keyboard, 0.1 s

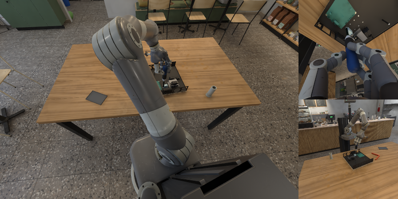R 103 568 611, 38 92 -10, 56 -14 82, 25, tips 0 -16 174, 30 5 173, 0 33 180, -30 7 174. Base. Head -22 57. Camera 781, 0 84 55, 100 0 0

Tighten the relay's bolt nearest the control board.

> f1 x15
